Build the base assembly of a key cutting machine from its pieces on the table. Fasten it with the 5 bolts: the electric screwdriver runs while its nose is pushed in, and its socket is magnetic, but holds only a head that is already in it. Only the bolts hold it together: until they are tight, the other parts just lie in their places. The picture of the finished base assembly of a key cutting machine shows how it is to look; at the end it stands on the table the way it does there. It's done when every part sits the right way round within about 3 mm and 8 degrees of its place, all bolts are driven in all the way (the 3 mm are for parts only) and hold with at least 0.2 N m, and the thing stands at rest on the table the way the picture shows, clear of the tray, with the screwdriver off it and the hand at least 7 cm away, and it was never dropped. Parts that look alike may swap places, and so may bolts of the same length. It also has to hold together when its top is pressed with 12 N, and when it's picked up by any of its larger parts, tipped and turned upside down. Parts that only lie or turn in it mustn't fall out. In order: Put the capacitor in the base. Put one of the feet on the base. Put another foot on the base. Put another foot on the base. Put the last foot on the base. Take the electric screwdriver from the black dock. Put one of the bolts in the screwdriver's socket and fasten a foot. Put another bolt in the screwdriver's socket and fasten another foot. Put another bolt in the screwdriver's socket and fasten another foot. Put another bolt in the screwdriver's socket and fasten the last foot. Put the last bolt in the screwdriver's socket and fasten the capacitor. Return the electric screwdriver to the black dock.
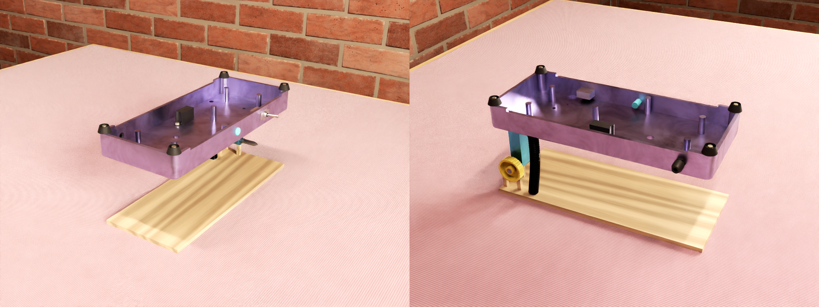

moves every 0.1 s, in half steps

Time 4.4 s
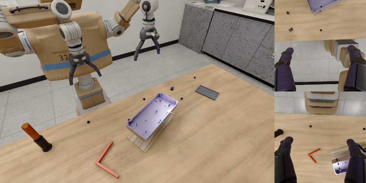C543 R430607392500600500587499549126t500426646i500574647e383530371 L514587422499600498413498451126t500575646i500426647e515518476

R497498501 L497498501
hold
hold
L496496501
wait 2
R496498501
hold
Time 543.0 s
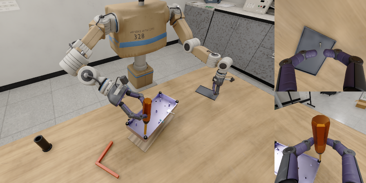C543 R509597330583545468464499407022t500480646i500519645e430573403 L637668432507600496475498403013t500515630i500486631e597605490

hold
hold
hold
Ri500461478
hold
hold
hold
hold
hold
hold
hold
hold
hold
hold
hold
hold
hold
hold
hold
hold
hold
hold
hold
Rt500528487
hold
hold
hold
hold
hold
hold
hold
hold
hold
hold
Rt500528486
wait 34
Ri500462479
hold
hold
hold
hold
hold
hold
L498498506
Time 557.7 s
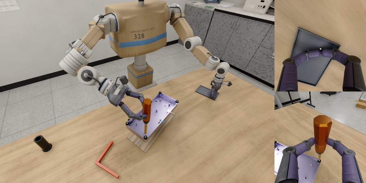C543 R509597330583545468464499407022t500482645i500520646e430573403 L637677432507600496472498404003t500510630i500491630e596601487

Ri500460477 L498496506i500497501
Lt500497501i500503501
L498496508t500495500i500505500
hold
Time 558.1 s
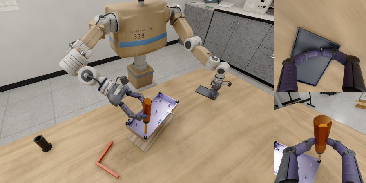C543 R509597330583545468464499407022t500482645i500520646e430573403 L637677432507600496472498404000t500508630i500492631e596601487

L498492508t500500499i500501499
L498500506t500498499i500504498
Lt500497497i500506496
L500498506t500496498
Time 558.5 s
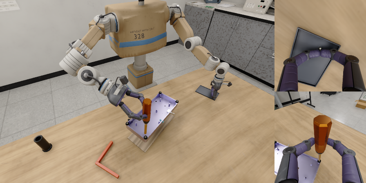C543 R509597330583545468464499407022t500482645i500520646e430573403 L637677432507600496472498404000t500507629i500493630e596600487

Lt500496498i500507496
Rt500526487 Li500508496
hold
hold
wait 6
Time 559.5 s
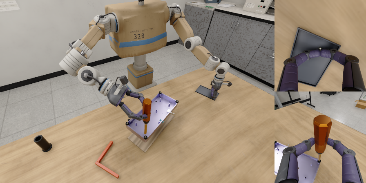C543 R509597330583545468464499407022t500482645i500520646e430573403 L637677432507600496472498404000t500507630i500493630e597600487

Le505458478
hold
L496496507500502500500
Li500507496
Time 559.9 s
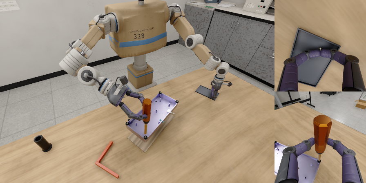C543 R509597330583545468464499407022t500482645i500520646e430572403 L637677431507600496472498404000t500507630i500493630e597596484

L498492508
L498488508
L496486507
L496486507
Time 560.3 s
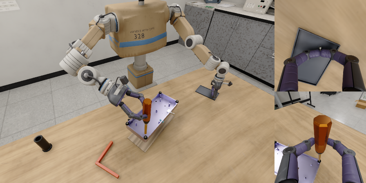C543 R509597330583545468464499407022t500482645i500520646e430573403 L637676432507600496472498404000t500507630i500493630e596596484

L498486508
hold
hold
Rt500526488
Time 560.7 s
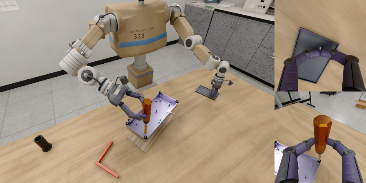C543 R509597330583545468464499407022t500482645i500520646e430573403 L637674432507600496472498404000t500507630i500493630e596597484

hold
Ri500459476
hold
hold
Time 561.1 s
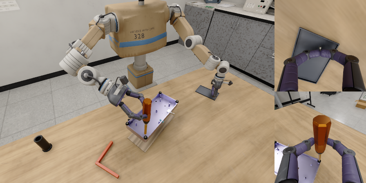C543 R509597330583545468464499407022t500481645i500520646e430573403 L637674432507600496472498404000t500507630i500493630e596597484

Rt500527487i500460477
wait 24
Lt500495497
hold
hold
Ri500460476
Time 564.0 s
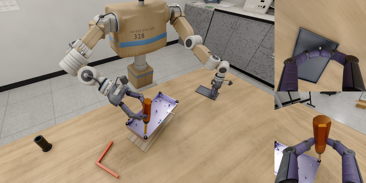C543 R509597330583545468464499407022t500481645i500520646e430573403 L637674432507600496472498404000t500507630i500493630e596597484

hold
hold
Ri500460477
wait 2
R503496509 L498494508
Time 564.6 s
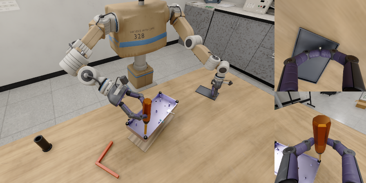C543 R509597330583545468464499407022t500481645i500520646e430573403 L637674432507600496472498404000t500507630i500493630e596597484

R511496518500496500500 L498488508500502500500
R521496532503492499500 L498484506499502497500t500496497
R540496553505486497500 L498482506497504495500
R555500570506482496500 L498482508497504495500
